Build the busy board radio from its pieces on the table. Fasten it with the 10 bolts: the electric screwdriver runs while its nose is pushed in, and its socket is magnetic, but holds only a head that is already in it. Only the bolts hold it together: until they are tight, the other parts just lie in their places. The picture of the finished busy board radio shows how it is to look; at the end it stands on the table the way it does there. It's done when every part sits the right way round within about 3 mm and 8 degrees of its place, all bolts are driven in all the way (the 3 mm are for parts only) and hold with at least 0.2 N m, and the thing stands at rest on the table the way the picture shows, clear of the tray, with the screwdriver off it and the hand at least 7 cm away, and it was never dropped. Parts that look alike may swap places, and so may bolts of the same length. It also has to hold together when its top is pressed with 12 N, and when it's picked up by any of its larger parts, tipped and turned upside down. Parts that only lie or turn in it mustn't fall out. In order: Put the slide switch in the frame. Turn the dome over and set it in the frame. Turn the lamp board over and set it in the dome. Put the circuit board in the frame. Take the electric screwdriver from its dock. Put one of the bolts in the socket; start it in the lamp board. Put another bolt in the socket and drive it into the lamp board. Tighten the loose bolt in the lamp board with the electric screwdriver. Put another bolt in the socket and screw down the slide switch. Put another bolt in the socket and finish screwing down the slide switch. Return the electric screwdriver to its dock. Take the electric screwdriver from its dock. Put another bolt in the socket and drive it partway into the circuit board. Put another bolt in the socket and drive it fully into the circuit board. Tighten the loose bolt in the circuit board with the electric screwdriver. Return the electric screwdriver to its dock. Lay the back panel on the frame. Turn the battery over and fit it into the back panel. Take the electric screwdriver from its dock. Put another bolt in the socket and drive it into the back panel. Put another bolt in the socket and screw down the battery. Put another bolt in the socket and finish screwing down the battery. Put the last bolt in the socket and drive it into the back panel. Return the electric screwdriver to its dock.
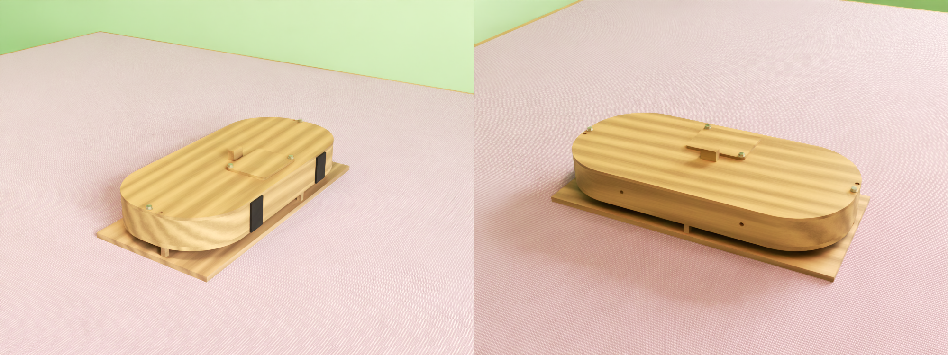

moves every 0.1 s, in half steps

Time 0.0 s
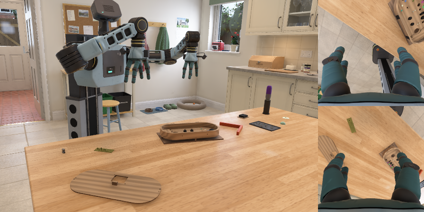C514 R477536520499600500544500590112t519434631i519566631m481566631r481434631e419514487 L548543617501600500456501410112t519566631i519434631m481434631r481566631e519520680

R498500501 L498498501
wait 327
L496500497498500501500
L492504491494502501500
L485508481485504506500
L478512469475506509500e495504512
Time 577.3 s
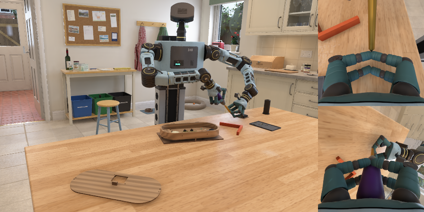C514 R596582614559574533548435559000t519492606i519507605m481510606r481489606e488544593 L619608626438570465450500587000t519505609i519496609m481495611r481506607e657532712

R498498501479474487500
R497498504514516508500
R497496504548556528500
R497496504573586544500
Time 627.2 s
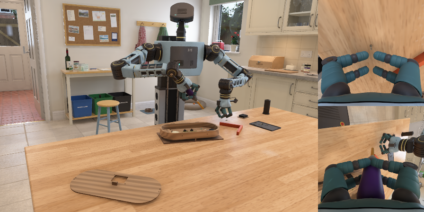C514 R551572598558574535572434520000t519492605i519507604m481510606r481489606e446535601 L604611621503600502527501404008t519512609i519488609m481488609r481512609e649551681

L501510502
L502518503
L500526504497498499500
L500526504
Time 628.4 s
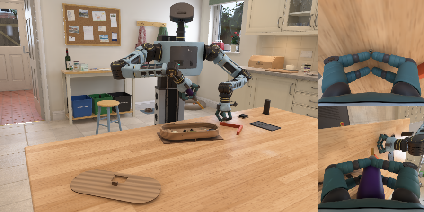C514 R550572598558573535572434520000t519492605i519507604m481510606r481489606e446535601 L604617621503600501528500404000t519508608i519492608m481492607r481508607e649553682

L500512504t500496501i500504501m500503502r500497502
L500510504t500496501i500504501m500503502r500497502
L500508504m500503502r500497502
L502506503t500501500i500501499m500500501r500499500
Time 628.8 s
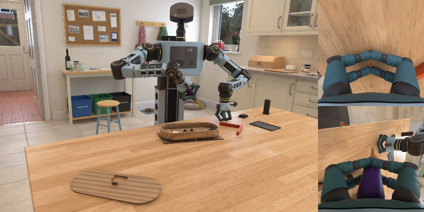C514 R550572598558573535572434520000t519492605i519507604m481510606r481489606e446535601 L604617621503600501528500404000t519505608i519495608m481494608r481506608e649553682

L502504503t500500499i500502498m500502499r500498499
L502504503t500498498i500503498m500503498r500497498
L500500504t500497499m500503499r500497499
hold
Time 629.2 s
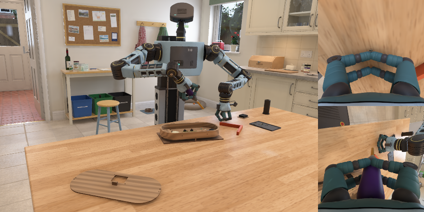C514 R550572598558573535572434520000t519492605i519507604m481510606r481489606e446535601 L604617621503600501528501404000t519505608i519495608m481494607r481506607e649553682

L500498504m500503499
L500498504i500504497m500504498r500496498
L499496503t500497498i500505497r500495498
L501496502i500506496m500505497r500495497
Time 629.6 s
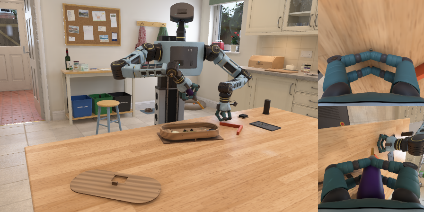C514 R551572598558574535572434520000t519492605i519507604m481510606r481489606e446535601 L604617622503600502528501404000t519505608i519495608m481494608r481506608e649553682

L500494500r500494497
L500492500t500496497i500507495m500506495r500494495
L498486501m500507495r500493495
L498482501t500495497i500508495
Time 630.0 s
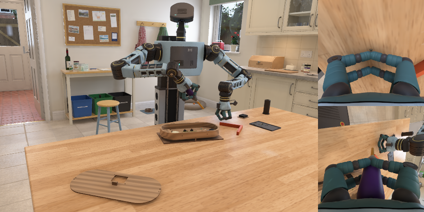C514 R551572598558574535572434520000t519492605i519507604m481510606r481489606e446535601 L604615621503600501528501404000t519505608i519495608m481494608r481505608e649552682

L500476500t500495496i500508493m500508494r500492494
L500476500t500494496i500509493
L500478500t500494495m500509493r500491493
L500484500i500510492
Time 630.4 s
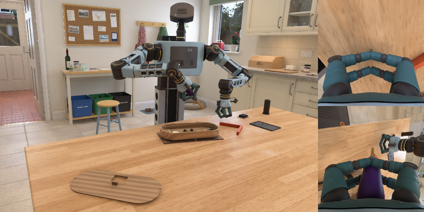C514 R551572598558574535572434520000t519492605i519507604m481510606r481489606e446535601 L604611621503600501528500404000t519504608i519495608m481494608r481505608e650551681

Lm500510493r500490493
Lt500493495i500511491m500510492r500490492
hold
hold
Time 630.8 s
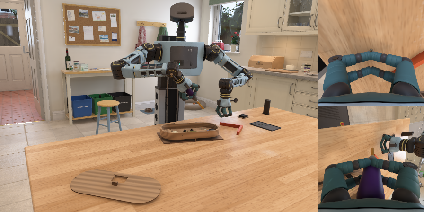C514 R551572598558574535572434520000t519492605i519507604m481510606r481489606e446535601 L604610621503600502528501404000t519504608i519496608m481495608r481505608e650551681

Lt500495496i500508493m500508494r500493494
Lt500497498i500505496m500505497r500495497
Lt500499499i500502498m500502499r500498499
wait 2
R499498503 L499498503498496501500m500503498
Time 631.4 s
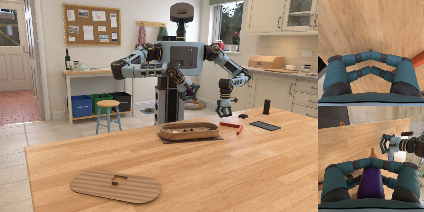C514 R551572598558574535572434520000t519492605i519507604m481510606r481489606e446535601 L604610621503600501528501404000t519504608i519495608m481494609r481506609e650551681

R502498503 L500496500499490503500i500504497m500504497r500496497
R507500505 L502496499497480504500t500498499
R512500505 L505496497497472506500t500497498i500505496m500505496r500495496
R515498506 L507496496496462509500m500505497
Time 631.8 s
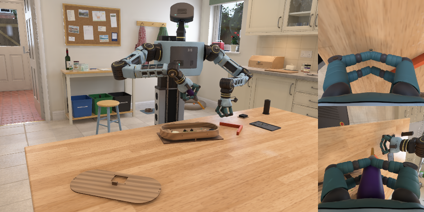C514 R552573599558574535572434520000t519492605i519507604m481510606r481489606e447536600 L605610620500600500540500408000t519504608i519496608m481494608r481506608e650551682

R520498507 L508494493497454511500t500498499i500503498m500503498r500497498
R524498510 L510494494496444514500
R527498512 L512492493496438514500
R528498514499502498500 L514492492495434516500
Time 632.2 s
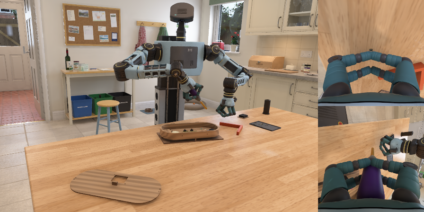C514 R556573600558574535572434520000t519492605i519507604m481510606r481489606e450537599 L606609619493600497567503426000t519504608i519496608m481494608r481506608e651550685

R527498512e524500489 L513492495498434517500
R529498511 L515494494499434519500
R528498509 L516494496502434520500
R528498509 L517496497502434520500
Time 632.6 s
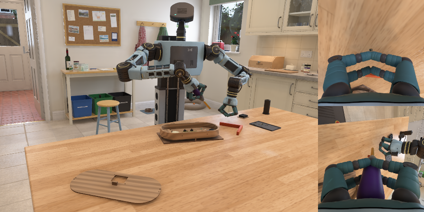C514 R562573602559573535572433520000t519492605i519507604m481510606r481489606e454537597 L609608617484598492590512458000t519504608i519496608m481494608r481506608e652549690

R528496509498500501500 L518494499505434520500
R529496511 L517492502506434522500
R527498512 L517492502506434522500
R526498510 L517494502508434523500m500504498
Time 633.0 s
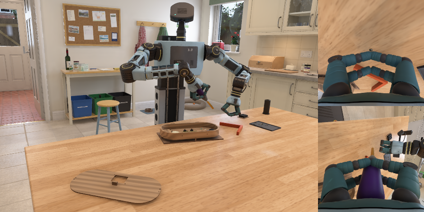C514 R567573603558574534572434520000t519492605i519507604m481510606r481489606e459538595 L612607617475596487597524497000t519504608i519496608m481494608r481506608e653547695

R526498510 L516494505509436525500
R526498510 L517496506512436525500
R526498510499502498500 L517498509512438525500r500496498
R527498512 L517500509515438526500
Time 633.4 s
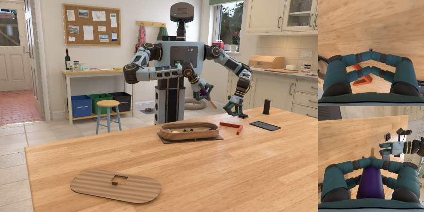C514 R572573605558574534572434520000t519492605i519507604m481510606r481489606e464540594 L615606618467593483586537535000t519504608i519496608m481494609r481506609e654544700

R527496512 L515502510515438526500
R530494513 L513504511516438528500
R529494511 L511504512517438527500
R529496511 L511502512518440529500
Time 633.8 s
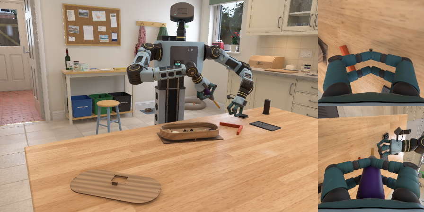C514 R577572606559574534572434520000t519492605i519507604m481510606r481489606e469540593 L618607619459589478560544567000t519504608i519496608m481494609r481506609e655542704

R526498510 L511502515521442529500
R526498510 L509502516522442531500
R525498509 L507502517522442531500
R525496509 L504502516525442532500
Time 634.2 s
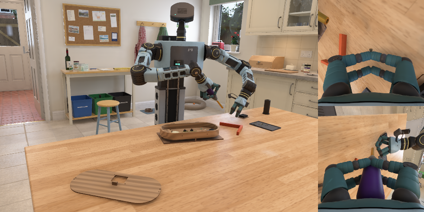C514 R582573608559574534572433520000t519492605i519507604m481510606r481489606e474541592 L619608622452584474524542587000t519504608i519496608m481494609r481506609e656538708

R526496510 L503502514525444532500
R526498510 L500504516526446534500
R525502511497502499500 L498502517528448533500
R524506510 L498502517529448534500
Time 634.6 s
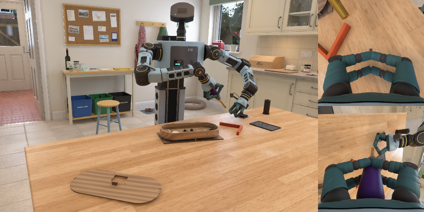C514 R587573609559574533572434520000t519492605i519507604m481510606r481489606e479541592 L620608624446578470491530595000t519504608i519496608m481494609r481506609e656536711

R522510511 L496498514528452533500
R519514510 L494500515526456529500
R517514509 L494498510524464526500
R511512508e513500499 L493498508519470521500
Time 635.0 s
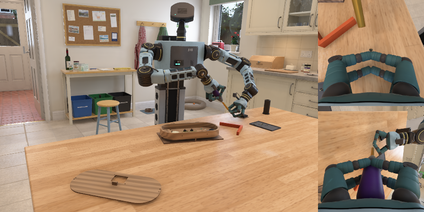C514 R591576611559574533572434520000t519492605i519507604m481510606r481489606e483543593 L619608626440573467460509591000t519504608i519496608m481494609r481506609e656534713

R507508505 L496498505514478517500
R504506503 L496498505509484511500
L496498505506490506500
L497498504
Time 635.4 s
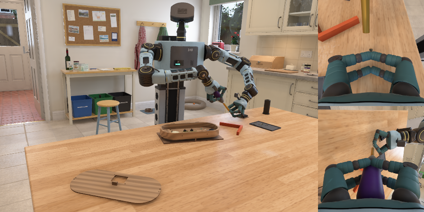C514 R592577611559574532572434520000t519492605i519507604m481510606r481489607e484542592 L619608627438570465451501587000t519504608i519496608m481494609r481506609e656533713

hold
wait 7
R500500504
R503504510
R509512516
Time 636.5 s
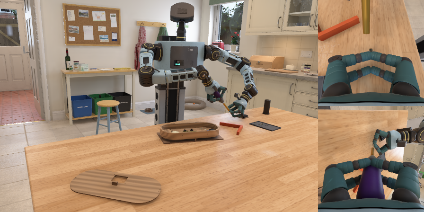C514 R593577612559574532572434520000t519492605i519507604m481510606r481489606e484543593 L619608627438570465451500587000t519504608i519496608m481494609r481506609e656533713

R514518522
R514518522
R513514518
R505508513
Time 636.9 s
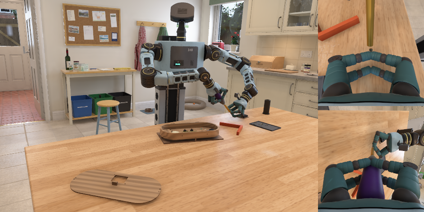C514 R596581615559574533572434520000t519492605i519507604m481510606r481489607e487544594 L619608627438570465451500587000t519504608i519496608m481494609r481506609e656533713

hold
R497500504
R499500503499498498500 Li500503497
R498500501482478489500
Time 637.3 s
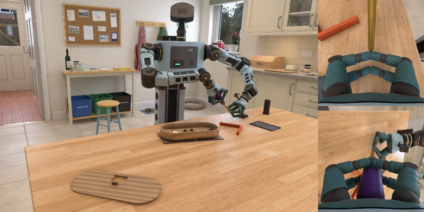C514 R596581616559574532572433520000t519492605i519507604m481510606r481489607e488545594 L619608627438570465451500587000t519504608i519496608m481494609r481506609e656533713

R498498501459452477500
R497496499443434468500
R497498499439430465500 Li500503498
R497498499454448475500
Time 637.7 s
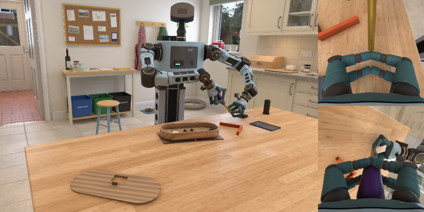C514 R596582615560573531549435558000t519492605i519507604m481510606r481489606e487544593 L619608627438570465451500587000t519504608i519495608m481494609r481506609e656533713

R498498501477474488500
R497496502514516508500
R497496504550556527500
R497496504574586541500e507506505
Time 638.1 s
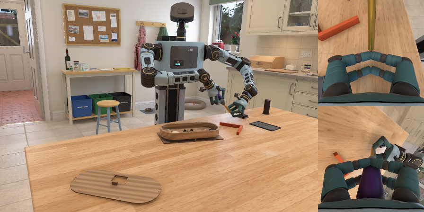C514 R596582615560573531549435558000t519492605i519507604m481510606r481489607e487544593 L619608627438570465451500587000t519504608i519495608m481494609r481506609e656533713

R497498504585598549500
R497498504587600550500
R497498504586596546500
R497496504563572534500 Lr500496497
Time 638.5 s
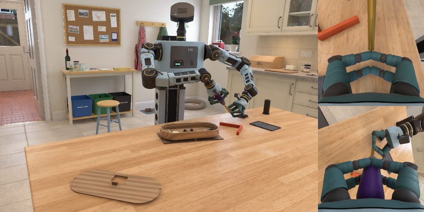C514 R596581616558574534580440494000t519492605i519507604m481510606r481489607e489546595 L619608627438570465451500587000t519504608i519495609m481494609r481506609e656533713

Li500504497
R498496501493492495500
R498498501459454477500
R499498498442434466500
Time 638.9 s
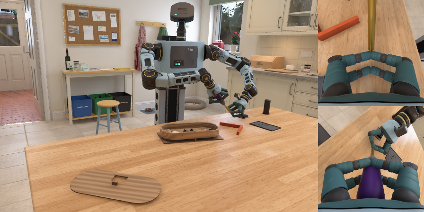C514 R597581617558573535581447476000t519492605i519507604m481510606r481489606e489547595 L619608627438570465451500587000t519504609i519495609m481494609r481506609e656533713

R497498499439430465500 Lt500497498
R497498499456448474500 Li500505497m500505497r500495497
Re501490493 Lm500505496r500495496
R497496502 Li500504497m500505497r500496497
